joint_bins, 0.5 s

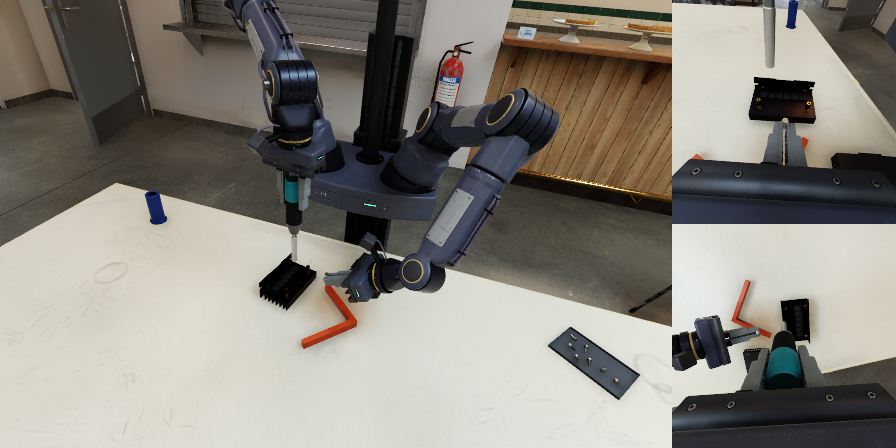R joints -18 36 14 87 -27 70 53, 469 -37 1038, 0 0 -100, -18 -98 0, 34. L joints 16 61 8 92 36 52 42, 459 48 846, -16 -84 -52, -98 19 0, 3. Torso joints 541. Base. Camera 1037 223 1420, -78 -23 -57, -33 94 6

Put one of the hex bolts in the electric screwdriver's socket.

108 143 129 115 129 131 147 55 124 129 130 130 131 123 129 0 128 128 128 128
